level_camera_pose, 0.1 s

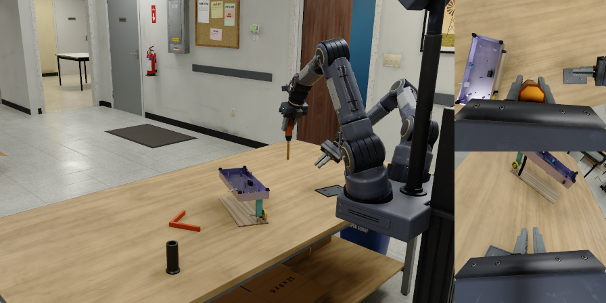R 434 650 2009, -73 55 -40, -66 -45 60, 10. L 263 441 1876, -17 91 37, 90 -1 43, 29. Base. Camera 793, 0 28 96, 100 -1 0
R608662752427555460434455560010 L566610719483591537590499543029 B500500500

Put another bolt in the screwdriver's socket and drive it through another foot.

R610666751436569465424449539013 L557611710481591536588499548000
